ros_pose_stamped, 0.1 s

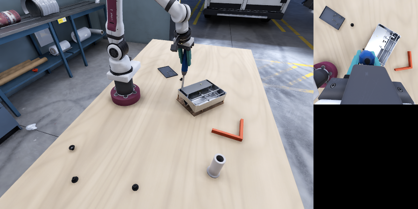R 318 81 234, 13 34 -93, 94 -34 1, 29. Camera 400 -648 591, -23 71 -66, 95 30 0
pose: {position: {x: 0.3183, y: 0.0808, z: 0.2340}, orientation: {x: -0.805, y: -0.564, z: -0.152, w: 0.102}}
gripper: {position: 0.0292}

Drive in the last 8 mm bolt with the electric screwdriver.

pose: {position: {x: 0.3183, y: 0.0808, z: 0.2320}, orientation: {x: -0.805, y: -0.565, z: -0.153, w: 0.102}}
gripper: {position: 0.0001}
